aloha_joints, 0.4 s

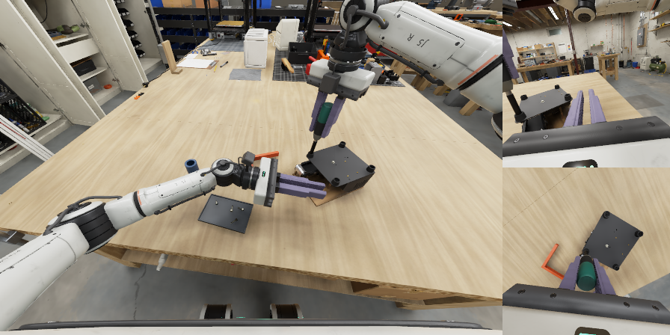R joints 97 30 -80 70 -89 104 89, 559 -201 193, 1 0 -100, -75 -67 0, 30. L joints 51 20 -73 86 -43 39 -86, 396 -179 117, -18 -98 -8, -98 18 0, 14. Torso joints 277. Base. Head 0 48. Camera 147 0 484, 67 0 -74, 0 -100 0
[0.882, 0.345, -1.274, 1.504, -0.746, 0.679, -1.502, 0.11, 1.686, 0.518, -1.401, 1.230, -1.555, 1.815, 1.562, 0.23, 0.277, 0.000, 0.000, 0.000, -0.002, 0.838]

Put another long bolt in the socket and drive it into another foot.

[0.877, 0.344, -1.274, 1.502, -0.746, 0.680, -1.509, 0.11, 1.663, 0.527, -1.392, 1.247, -1.566, 1.805, 1.568, 0.00, 0.295, 0.000, 0.000, 0.000, -0.001, 0.838]
